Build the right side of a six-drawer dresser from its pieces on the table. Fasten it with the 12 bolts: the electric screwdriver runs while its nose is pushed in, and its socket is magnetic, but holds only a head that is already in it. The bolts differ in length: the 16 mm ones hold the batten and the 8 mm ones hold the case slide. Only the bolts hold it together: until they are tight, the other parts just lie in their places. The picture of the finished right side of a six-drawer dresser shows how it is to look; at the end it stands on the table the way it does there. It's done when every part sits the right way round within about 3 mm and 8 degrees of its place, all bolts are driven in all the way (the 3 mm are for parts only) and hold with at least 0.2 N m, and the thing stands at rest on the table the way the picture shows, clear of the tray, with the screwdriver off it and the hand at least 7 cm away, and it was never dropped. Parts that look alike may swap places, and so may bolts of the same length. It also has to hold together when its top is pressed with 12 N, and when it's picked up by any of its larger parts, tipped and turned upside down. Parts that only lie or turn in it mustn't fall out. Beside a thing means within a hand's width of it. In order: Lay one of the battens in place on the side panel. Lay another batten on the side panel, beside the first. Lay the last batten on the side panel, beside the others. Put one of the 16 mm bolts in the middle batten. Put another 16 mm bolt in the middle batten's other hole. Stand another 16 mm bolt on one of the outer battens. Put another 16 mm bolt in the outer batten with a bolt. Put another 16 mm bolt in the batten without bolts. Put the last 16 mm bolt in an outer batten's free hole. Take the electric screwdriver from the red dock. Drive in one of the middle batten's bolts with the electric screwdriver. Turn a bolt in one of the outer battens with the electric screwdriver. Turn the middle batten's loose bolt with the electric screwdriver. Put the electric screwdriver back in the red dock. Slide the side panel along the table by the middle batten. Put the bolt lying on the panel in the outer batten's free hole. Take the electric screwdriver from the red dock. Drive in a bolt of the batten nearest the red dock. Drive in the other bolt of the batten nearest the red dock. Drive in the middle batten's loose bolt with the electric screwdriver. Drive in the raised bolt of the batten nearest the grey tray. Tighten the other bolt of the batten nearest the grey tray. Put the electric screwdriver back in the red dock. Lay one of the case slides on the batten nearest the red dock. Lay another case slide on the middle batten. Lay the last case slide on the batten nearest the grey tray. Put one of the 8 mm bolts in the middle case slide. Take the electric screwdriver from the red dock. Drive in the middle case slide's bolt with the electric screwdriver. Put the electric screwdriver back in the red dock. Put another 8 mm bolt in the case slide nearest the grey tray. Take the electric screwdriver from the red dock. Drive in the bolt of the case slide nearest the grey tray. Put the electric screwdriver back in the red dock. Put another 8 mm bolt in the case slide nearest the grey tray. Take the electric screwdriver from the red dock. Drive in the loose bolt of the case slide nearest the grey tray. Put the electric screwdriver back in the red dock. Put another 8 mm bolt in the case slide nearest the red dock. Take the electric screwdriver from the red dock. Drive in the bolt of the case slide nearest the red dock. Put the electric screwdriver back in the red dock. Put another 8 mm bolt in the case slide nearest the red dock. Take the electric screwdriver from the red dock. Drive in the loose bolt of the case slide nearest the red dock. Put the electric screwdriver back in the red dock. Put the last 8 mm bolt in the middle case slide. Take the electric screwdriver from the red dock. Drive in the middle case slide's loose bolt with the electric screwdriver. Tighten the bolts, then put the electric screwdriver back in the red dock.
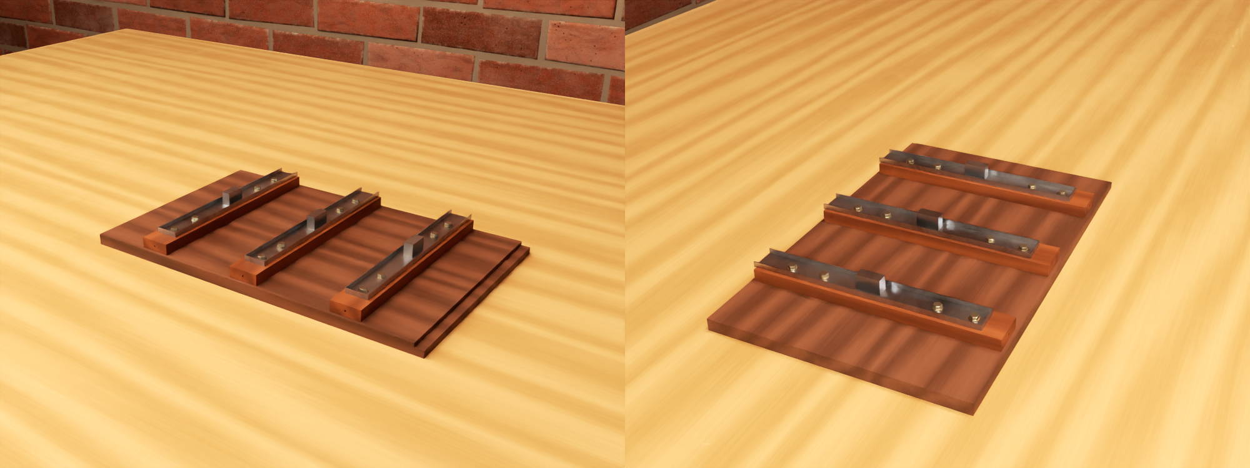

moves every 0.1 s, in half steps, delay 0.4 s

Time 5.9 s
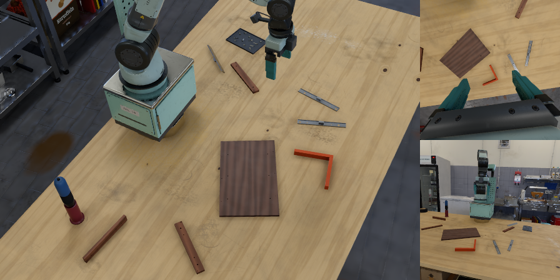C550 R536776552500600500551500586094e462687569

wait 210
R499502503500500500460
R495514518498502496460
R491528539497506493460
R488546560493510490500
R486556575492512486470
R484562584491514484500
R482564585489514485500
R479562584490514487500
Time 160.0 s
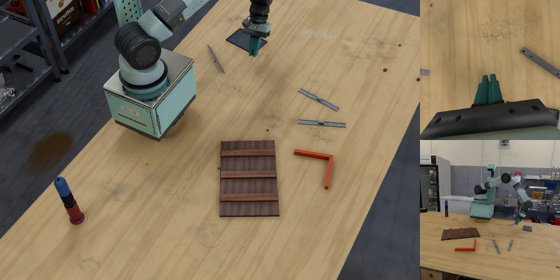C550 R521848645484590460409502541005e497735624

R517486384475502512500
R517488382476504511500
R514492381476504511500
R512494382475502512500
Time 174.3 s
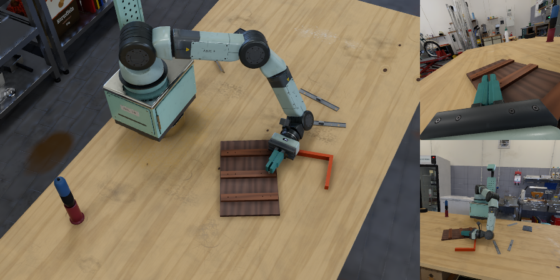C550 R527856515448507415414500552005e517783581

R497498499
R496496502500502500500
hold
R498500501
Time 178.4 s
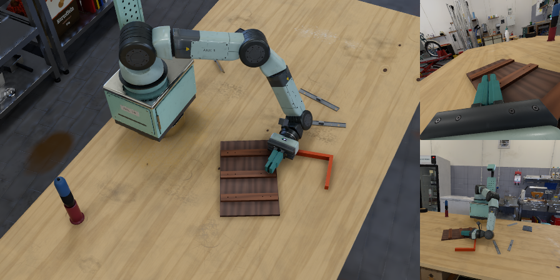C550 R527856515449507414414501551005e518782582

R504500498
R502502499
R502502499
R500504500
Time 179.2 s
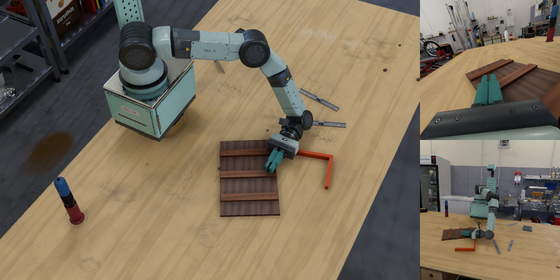C550 R527856515448507415414500552005e518783582

hold
R499504503
R500502504
hold
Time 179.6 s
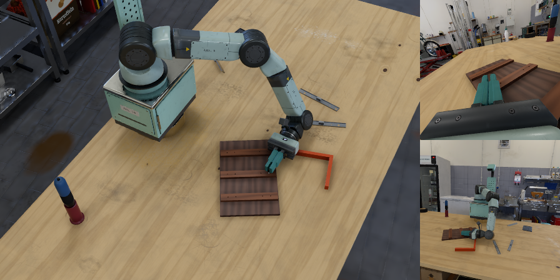C550 R527856515449507414414501551005e518783582

R501504506
R502504505
R505504506
R506504508
R509504509
R507502506
R503500503
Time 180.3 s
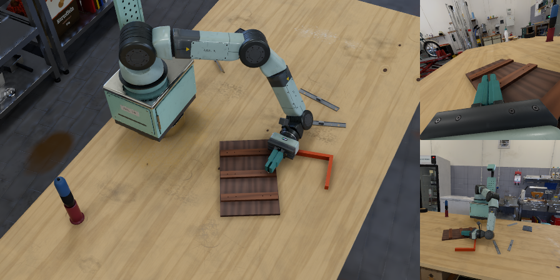C550 R527856515448507415414500552005e518783582

R503496501
R501494502
hold
hold
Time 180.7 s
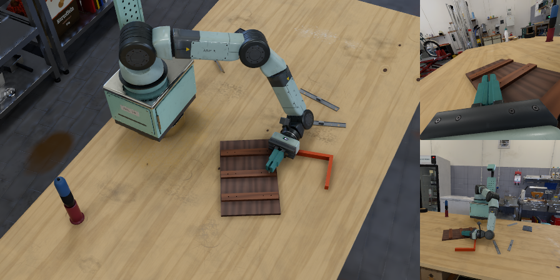C550 R528856516448507415414500552004e517783582

hold
hold
Re496508526
hold
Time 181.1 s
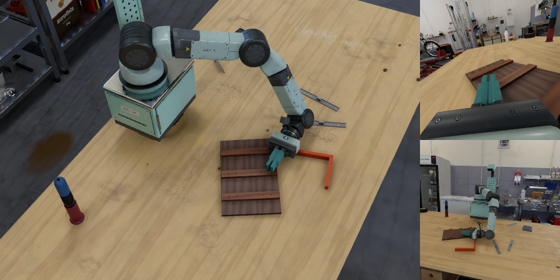C550 R528856516449507415414501552004e518782582

hold
hold
hold
hold
hold
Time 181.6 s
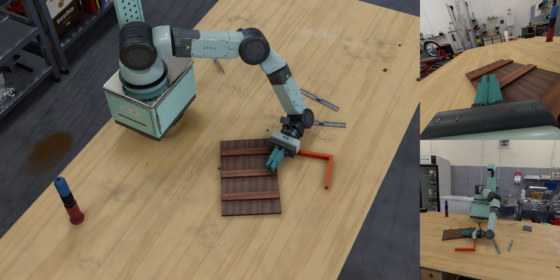C550 R528856516448508415414500552004e517783585

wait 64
R500498500500500500514
R500498500500500500509
hold
hold
hold
R501488502
R502468504500500500496
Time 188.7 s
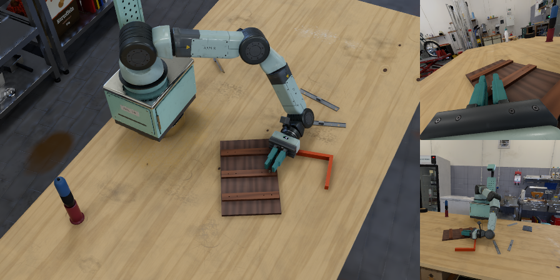C550 R528856516449508415414501552014e517783585

R504458523504498498500
R504462547508494494500
R506468576516492491500
R509472597519490489500
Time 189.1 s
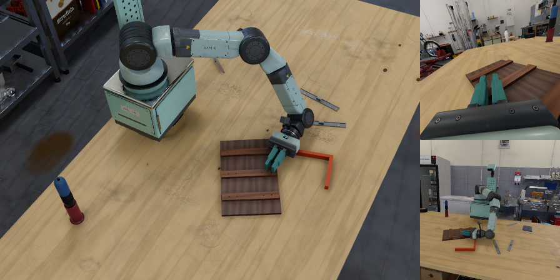C550 R528855516448507415414500552013e517782586

R510476608523490487500
R509482612524490489500
R507486611524490489500
R508488618524490489500
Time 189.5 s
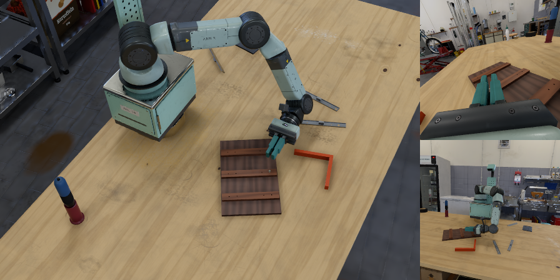C550 R529847525452514413413501549009e517769592

R505490617522490490500
R501492618523490492500
R499494617525488493500
R498494615525490493500
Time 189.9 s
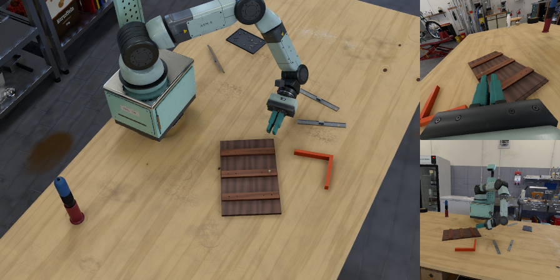C550 R531843548461532414409501542009e513754603

R497496618525490493500
R494498617523490494500
R493500620524488495500
R491502621524488495500
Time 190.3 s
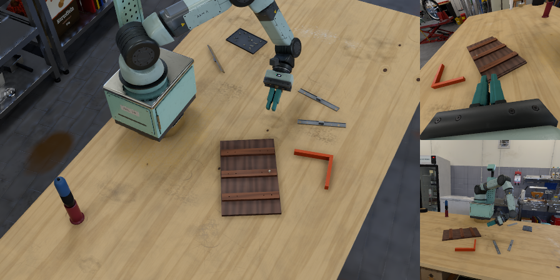C550 R532841572470548418406501534009e507743612

R490502617524490495500
R488504622526488495500
R486506619525488497500
R485508617525488497500
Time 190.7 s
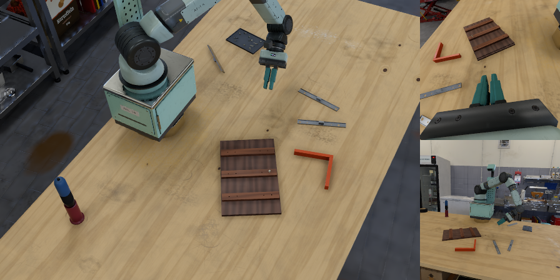C550 R531840597479563425404500527009e501737618

R483512616526490499500
R480512619526488499500
R478512616524488500500
R475512619526488499500
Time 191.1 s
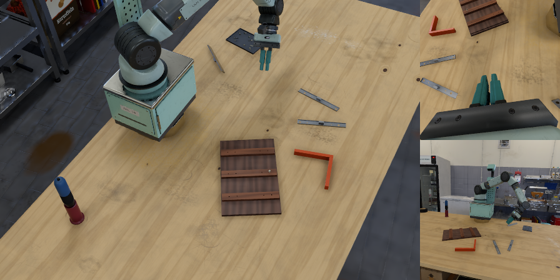C550 R529841621488576436402499518009e497734624

R476514616527488501500
R473518614525488502500
R471520614525488502500
R469520615525488502500
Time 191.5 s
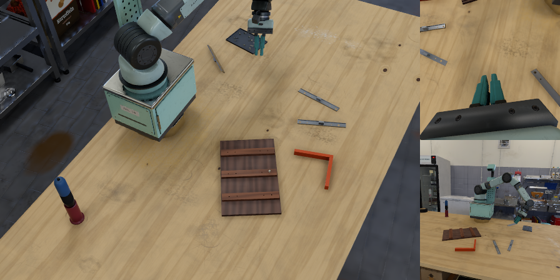C550 R525843645493586450401498510009e493735629

R466522614526488504500
R463524616526488504500
R462528610526488504500
R467528596524488504500
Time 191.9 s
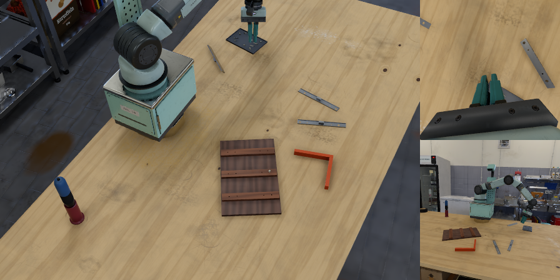C550 R520846669496594465400496501009e491740635

R472528583520490504500
R478526567515492504500
R483526545510494502500
R491526524507498501500
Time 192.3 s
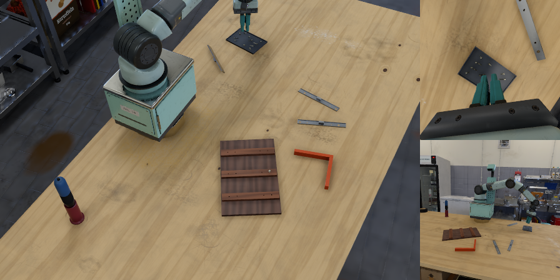C550 R513851693496598482401495491009e488747642

R495520509
hold
hold
hold
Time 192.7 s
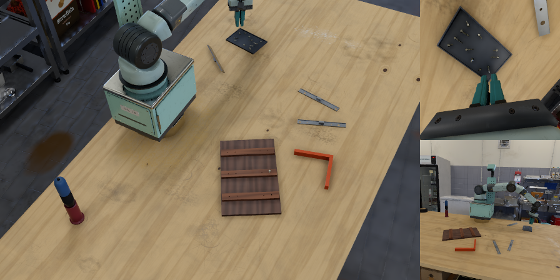C550 R508857707494600492401493485009e485757646

hold
hold
hold
hold
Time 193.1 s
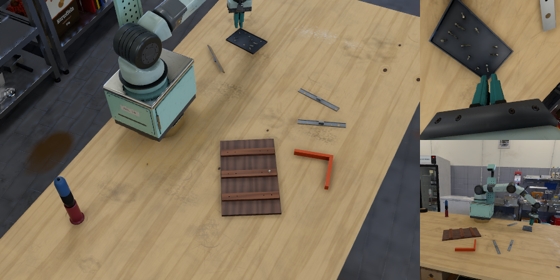C550 R508859708494600494401493485009e485758647

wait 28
R502500495
R504504480
R508506464
R507508457500498500500
R509508461
R506512469
R504512480
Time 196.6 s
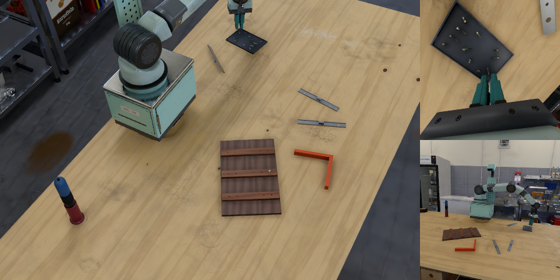C550 R508860705494600494401493485009e486757646

R502514490
R501514497
hold
hold
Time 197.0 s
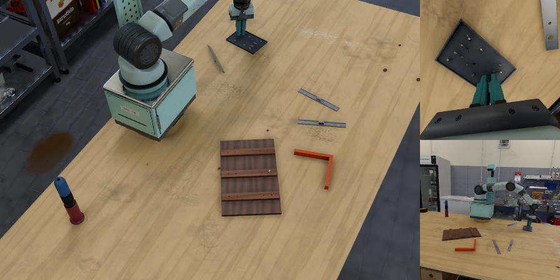C550 R509862698494600494402493484009e489753642

hold
hold
hold
hold
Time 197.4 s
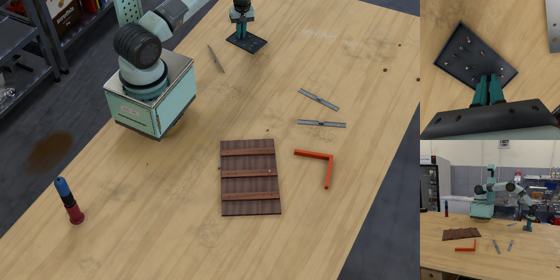C550 R510864697494600494402493484009e490754642

R500504500
hold
R500504500
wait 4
R500500500499500498503
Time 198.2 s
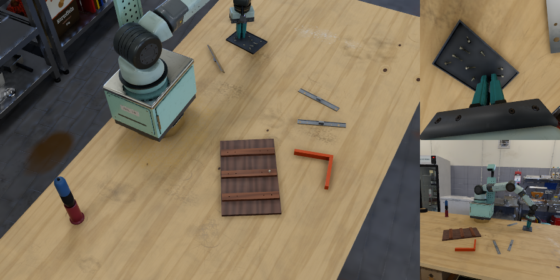C550 R510864697494600494402493484009e490755642

R500500500499500498503
R498500501500500500503
R500500500500500500495
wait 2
R500500500500500500497
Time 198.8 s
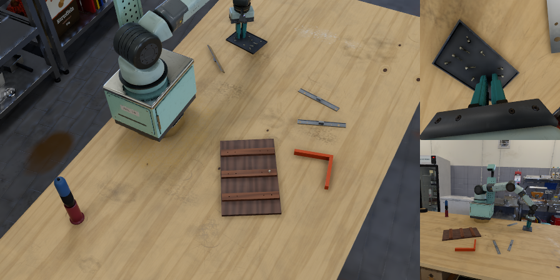C550 R509864697495600493402494484012e489755642

hold
hold
hold
hold
